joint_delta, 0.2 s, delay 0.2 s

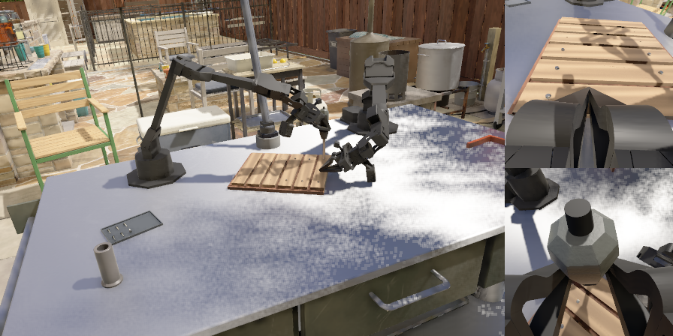R joints 62 28 78 32 38 -48, 286 98 138, 0 70 -71, 100 1 1, 31. L joints 35 48 67 57 78 -112, 394 28 39, -50 -65 -57, -79 61 0, 0. Camera 1384 -551 574, -86 29 -41, 35 93 -8

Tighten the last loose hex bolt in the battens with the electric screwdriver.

R500501500500500500495
